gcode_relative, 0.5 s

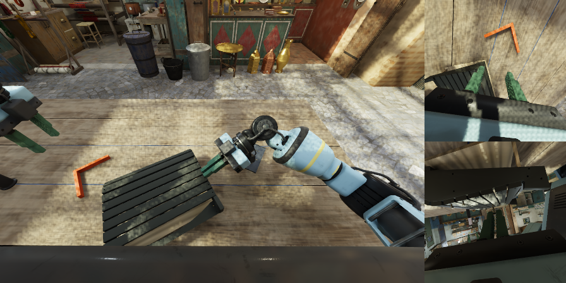R 401 18 148, -41 78 -46, -89 -46 1, 6. L 434 438 256, 0 0 -100, 100 6 0, 46. Base. Head 0 50. Camera 194 0 537, 64 0 -77, 0 -100 0

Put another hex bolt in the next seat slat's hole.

T1 G91 G1 X-0.9 Y0.5 Z-0.6 A0.1 B-0.5 C0.1 S0.1
